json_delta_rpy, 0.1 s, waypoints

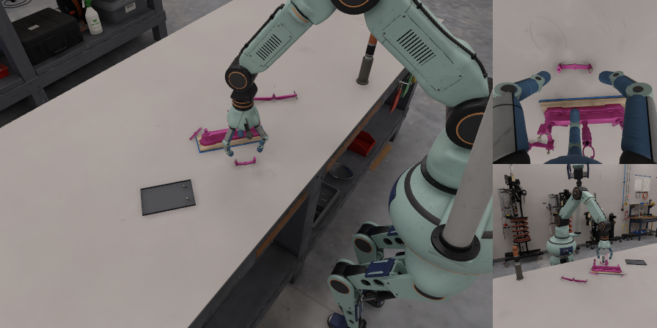R 488 143 61, 0 0 -100, 95 31 0, 84, tips 0 -50 147, 43 25 147, -43 25 147. Base. Camera -13 787 836, 42 -55 -73, -80 -60 -1

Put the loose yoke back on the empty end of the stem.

{"arm": {"position": {"x": -0.1, "y": 0.0, "z": -10.5}, "thumb": {"thumb_x": 0.0, "thumb_y": -0.2, "thumb_z": 0.0}, "index": {"index_x": -0.5, "index_y": 0.1, "index_z": 0.0}, "middle": {"middle_x": -0.4, "middle_y": 0.1, "middle_z": 0.0}}, "base": {"forward": 0.0, "left": 0.5, "turn_left": 0.0}}
